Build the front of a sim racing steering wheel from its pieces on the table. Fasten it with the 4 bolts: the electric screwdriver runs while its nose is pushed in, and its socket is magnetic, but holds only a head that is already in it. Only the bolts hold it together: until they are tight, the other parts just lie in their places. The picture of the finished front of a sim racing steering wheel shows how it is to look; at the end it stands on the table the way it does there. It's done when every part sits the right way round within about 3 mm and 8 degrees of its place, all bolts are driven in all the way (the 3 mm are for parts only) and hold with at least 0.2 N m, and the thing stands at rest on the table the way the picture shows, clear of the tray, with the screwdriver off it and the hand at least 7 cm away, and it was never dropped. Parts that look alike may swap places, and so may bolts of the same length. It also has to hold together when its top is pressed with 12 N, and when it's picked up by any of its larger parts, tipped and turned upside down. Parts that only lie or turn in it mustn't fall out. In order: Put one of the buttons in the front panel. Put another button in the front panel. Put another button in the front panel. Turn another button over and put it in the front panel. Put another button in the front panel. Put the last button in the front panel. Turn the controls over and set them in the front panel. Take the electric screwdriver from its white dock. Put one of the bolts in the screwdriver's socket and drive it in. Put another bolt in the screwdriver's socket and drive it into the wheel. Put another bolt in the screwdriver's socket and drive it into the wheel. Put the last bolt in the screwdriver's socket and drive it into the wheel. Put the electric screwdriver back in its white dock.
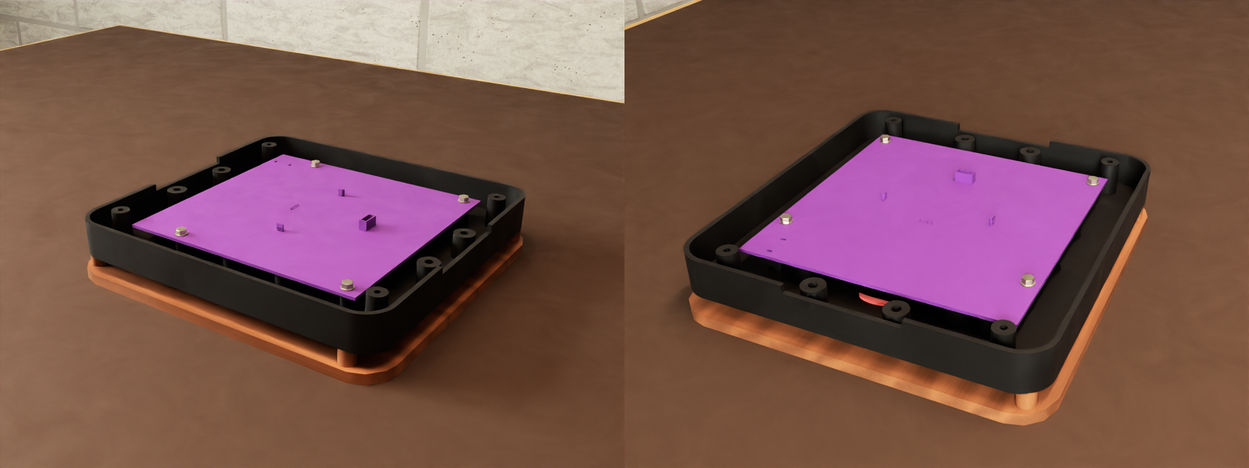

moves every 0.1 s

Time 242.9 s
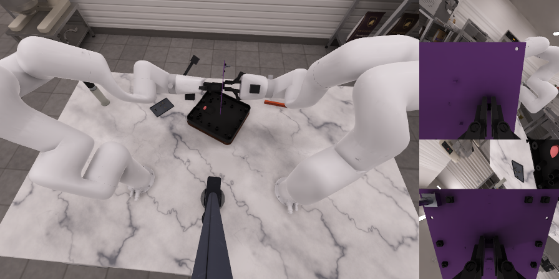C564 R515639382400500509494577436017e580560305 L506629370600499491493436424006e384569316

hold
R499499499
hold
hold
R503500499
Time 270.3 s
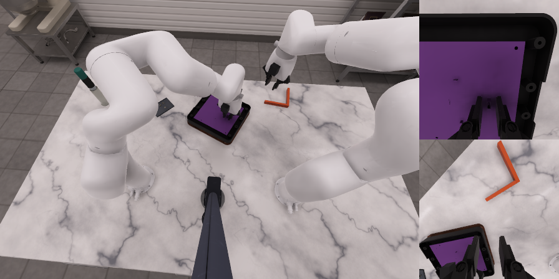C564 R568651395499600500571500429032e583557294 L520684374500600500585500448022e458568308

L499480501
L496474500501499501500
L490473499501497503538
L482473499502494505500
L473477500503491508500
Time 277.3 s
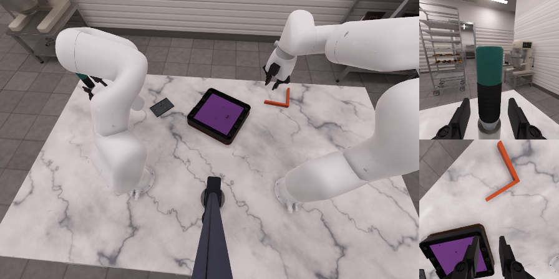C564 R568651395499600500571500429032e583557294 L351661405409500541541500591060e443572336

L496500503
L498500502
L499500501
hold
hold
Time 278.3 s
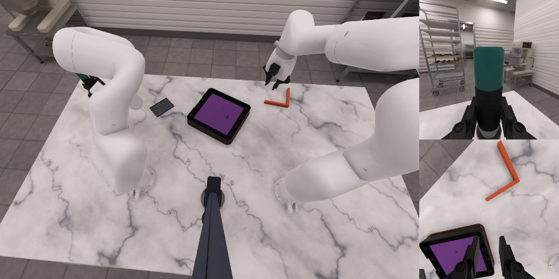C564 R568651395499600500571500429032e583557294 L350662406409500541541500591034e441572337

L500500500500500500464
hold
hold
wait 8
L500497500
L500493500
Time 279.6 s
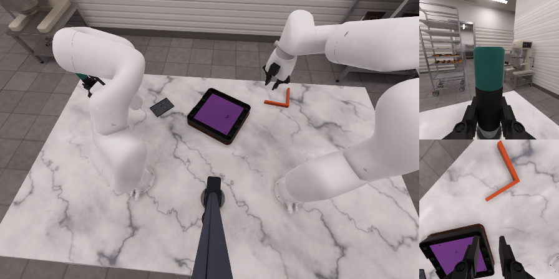C564 R568651395499600500571500429032e583557294 L350661406409501541541500591034e441572336

L500485500
L499477499
L499470500
L500466500
L500464500
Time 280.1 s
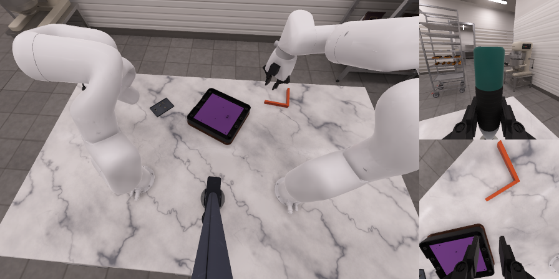C564 R568651395499600500571500429032e583557294 L350651406409501541541500591034e432563324

L499464500
L499463501
L499465500
L501468500
L501471500
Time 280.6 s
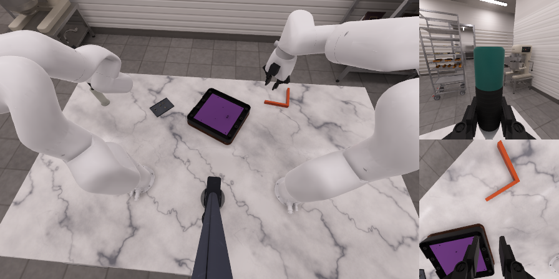C564 R568651395499600500571500429032e583557294 L350631405409501541541500591034e409558302

L501479501
L500485501
L500492500
hold
hold
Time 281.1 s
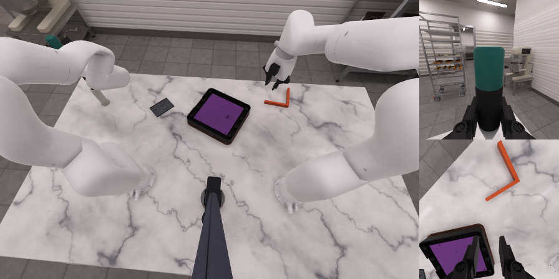C564 R568651395499600500571500429032e583557294 L350624405409501541541500591034e403559296

hold
hold
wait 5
R498499500 L501499500
R493497500500499500500 L504500500498500499500e492502495
R485492501500498500528 L510501500495501497500
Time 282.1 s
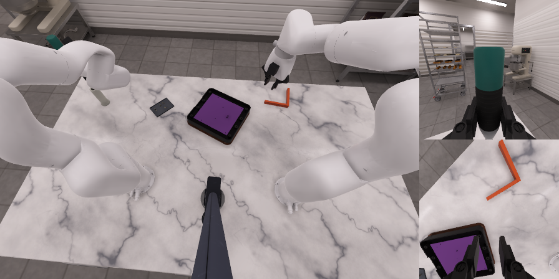C564 R566650395499600500572500430032e583557294 L351625405409502542542501591034e402559295

R477486501500497500500 L515502499492502494500
R469481501500496500500 L521503499489504492500
R462477501500494500500 L523502498487505492500
R457474500500494500500 L527503499485506491500
R457475500500494500500 L528503499485507491500
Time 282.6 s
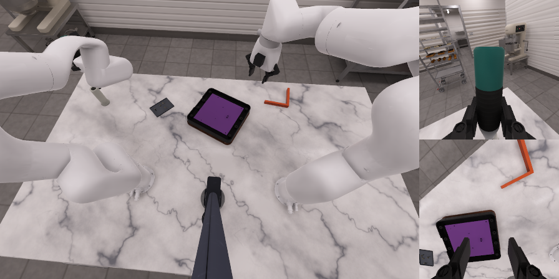C564 R550640395499600500577501436060e581558295 L361626405414523545549514586034e393563285

R455475501500494500500 L529504499486508491500
R454474501499494500500 L528504499486509490500
R456473502500494500500 L528504499487510490500e484511489
R455474502500494500500 L529503499487510490500
R456474503500494500500 L529504499488511491500
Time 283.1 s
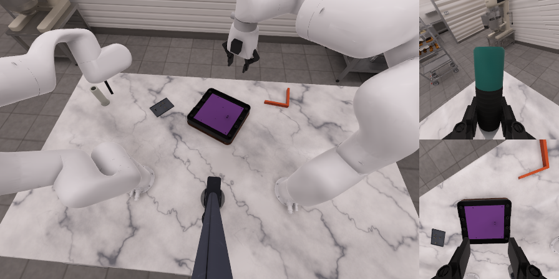C564 R524625396499600500584501446060e575559301 L378629404430551550568525570034e385568278

R458474504499494500500 L530503499489512491500
R458475502499493500500 L528504499489512491500e485510497
R458476502500494500500 L529504499490513492500
R458478501500494500500 L528504498490513491500
R464483501500495500500 L529504498491514491500
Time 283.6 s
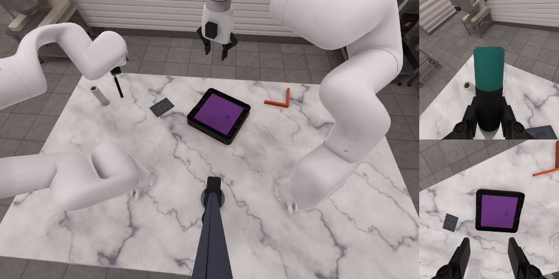C564 R503613397499600500589500455060e565565312 L392631403449568552584525549034e379573276

R474491501500497500500 L528503499492514491500e484511502
R482498500500498500500 L529504499493514491500
R490503501 L529504499493515491500
R497505501500499500500 L529504499494515491500
R500504500 L529503499495515491500e483514506
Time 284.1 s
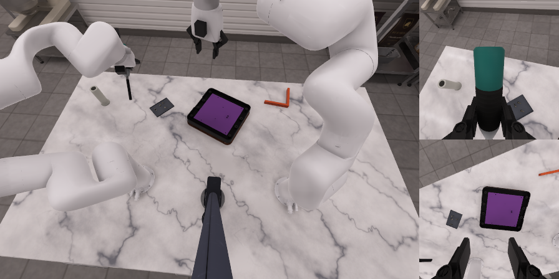C564 R495612397500600500591500459060e560569316 L409634402478583552597514519034e371578278

L530502498496516491500
L530502498497516491500
L531503499498516491500e483516509
L530503499499516491500
L529503498500517491500
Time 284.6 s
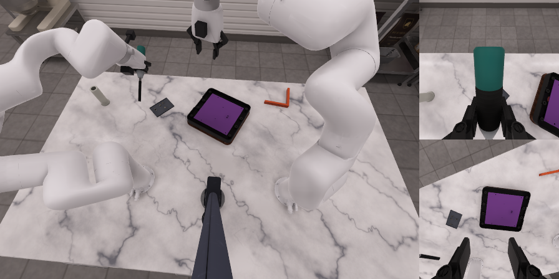C564 R495612397500600500591500459060e561568316 L425635402507586551599498489034e362586282

L529502497501517491500
L529503498501516491500e484521512
L530502499502516490500
L530502499503516490500
L530502499504515490500
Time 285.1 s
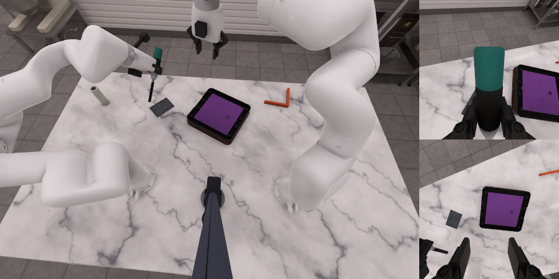C564 R495612397500600500591500459060e561568316 L441637401536581547590483460034e355596289

L531503498505515490500e488522516
L530503498506515490500
L529502498507514490500
L528501498508514490500e491525517
L529502498508514490500
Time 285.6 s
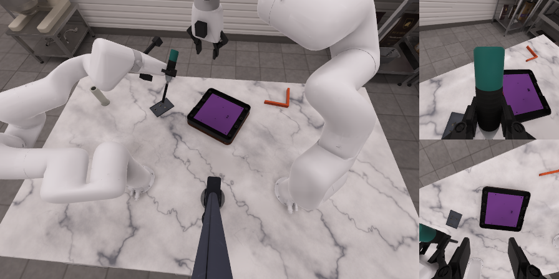C564 R495612397500600500591500459060e561568316 L456638400561567543572475436034e349608298

L528502499509513490500
L529501498510512489500e495527522
L529500498510512489500
L529500498510511489500
L529501498511510489500
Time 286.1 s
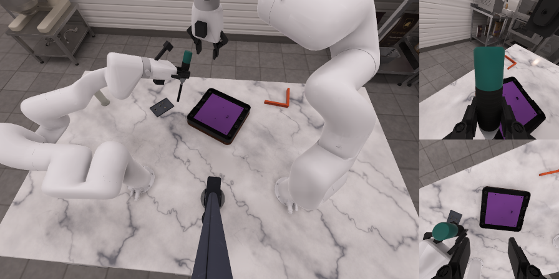C564 R495612397500600500591500459060e561568316 L472639399581546537552476418034e347621310

L528502497512509488500
L529502497513509488500e505533526
L528501499512508488500
L529501499513508488500
L527501498513507488500
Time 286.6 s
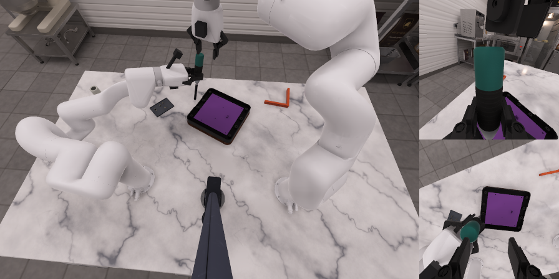C564 R495612397500600500591500459060e561568316 L487640399593519531534488407034e351637324

L525502497512506489500
L522501498511504490500
L516500499509502492500
L512500499506502495500
L507500499503501497500
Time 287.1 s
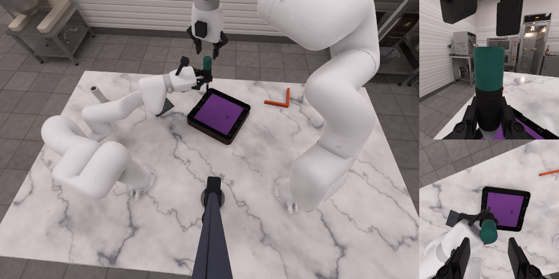C564 R495612397500600500591500459060e561568316 L496641398596501527527500404034e358650333

hold
hold
hold
hold
hold
hold
L500499500
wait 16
R500501500
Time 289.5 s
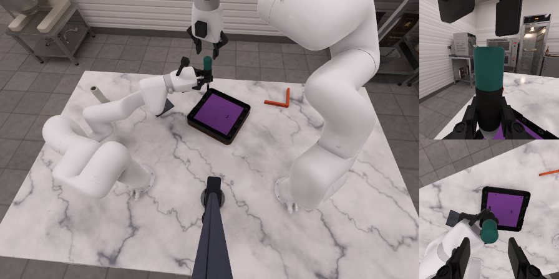C564 R495612397500600500591500459060e561568316 L496641398596500527527499404034e358651333

R500502500
R500504500
R500508500
R500514500
R501519500
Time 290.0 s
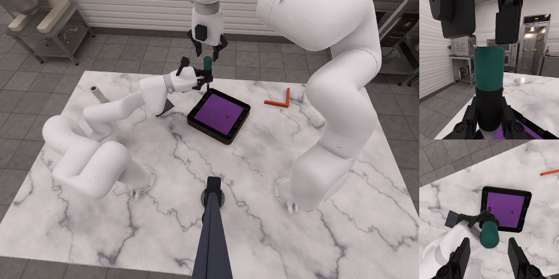C564 R495616397500600500591500459060e561568315 L496641398596500527527499404034e358651333

R500521500
R500523500
R500524500
R501522501
R501518501
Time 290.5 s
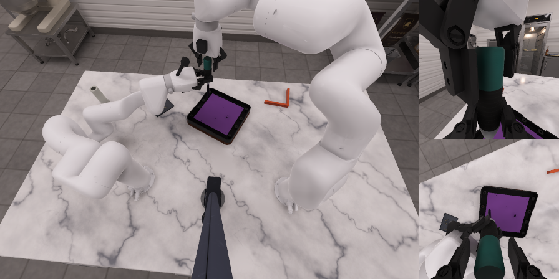C564 R495628397500600499591500459060e562567314 L496641398596500527527499404034e358651333

R501513500
R501509499
R500505500
hold
hold
